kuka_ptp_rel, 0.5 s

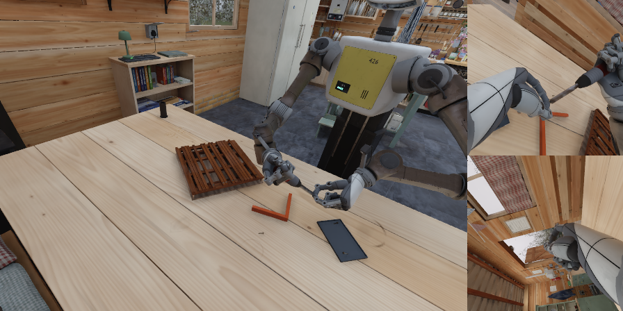R joints 47 -2 -24 63 134 -24 33, 723 225 311, -6 70 71, 84 42 -35, 0, tips 25 83 119, 25 83 98, 6 40 70, -12 35 65. L joints 11 58 -43 126 0 -50 149, 587 240 138, 50 -72 -48, -68 -67 29, 0, tips 19 -46 123, 21 -57 123, 7 -49 67, -11 -46 61. Torso joints 730. Base. Camera 1104 475 605, -50 -65 -57, -83 55 9

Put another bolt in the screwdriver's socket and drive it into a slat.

R: PTP_REL {A1 0.05, A2 0.03, A3 -0.08, A4 0.06, A5 0.01, A6 0.11, A7 0.07}
R: GRIP(0.5)
L: PTP_REL {A1 1.03, A2 -1.32, A3 2.56, A4 2.34, A5 9.70, A6 -6.63, A7 1.07}
